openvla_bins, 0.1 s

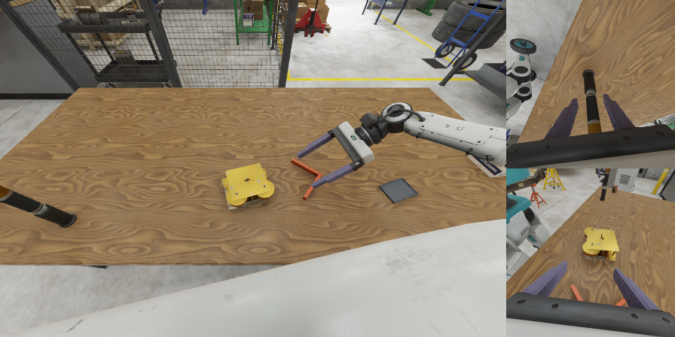R 177 1 556, -75 51 42, -21 -79 58, 110. L -666 110 434, 43 16 89, -67 -60 43, 60. Base. Head -12 54. Camera 579, 0 -59 -81

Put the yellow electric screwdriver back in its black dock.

128 128 128 128 128 128 218 127 129 127 128 128 128 120 128 128 128 128 128
